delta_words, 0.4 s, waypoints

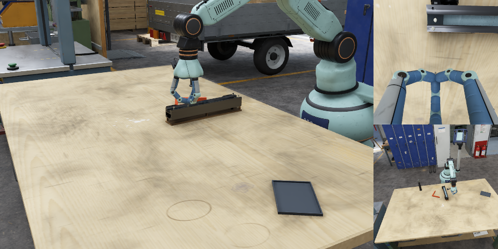R 2 389 1272, 0 100 -1, 100 0 4, 0, tips 0 -8 132, 7 4 132, -6 3 131. Base. Camera 489, 0 34 94, 100 1 0

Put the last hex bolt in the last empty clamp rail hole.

R left 46 down 3 away 65 cw 3t500502498i497497497m500499501
